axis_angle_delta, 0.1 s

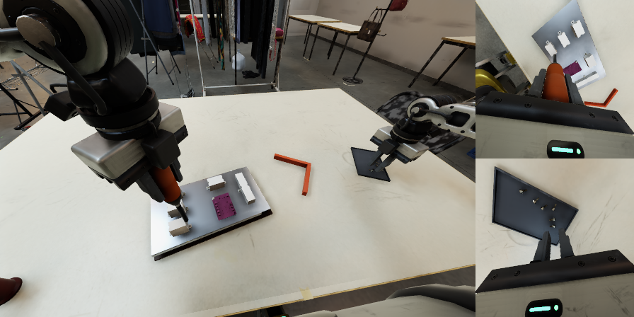R 401 -523 39, 0 0 -100, -98 -21 0, 17. L 290 85 216, 0 0 -100, 82 -57 0, 34. Base. Head -8 46. Camera 120 -12 440, 69 -10 -72, -15 -99 0

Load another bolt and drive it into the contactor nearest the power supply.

right position: 0.0 0.0 0.0
left position: -0.1 0.0 -1.5; rotation: -0.39 -0.08 0.92 0.1; gripper: 0.0
